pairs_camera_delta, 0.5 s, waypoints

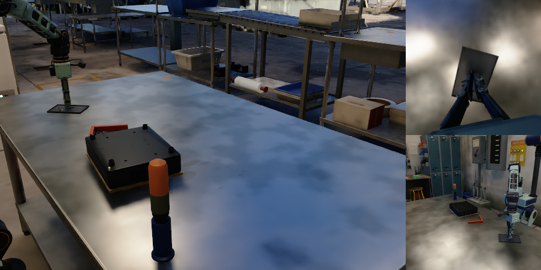R -580 -134 1653, 1 93 37, 39 34 -85, 6. Base. Camera 532, -1 -92 -38

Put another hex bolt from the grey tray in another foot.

position x=+32 y=-17 z=-41 rotation rx=+0.1 ry=-9.8 rz=-4.2 grip=-6 | base forward=+0 left=+0 turn_left=+0.0
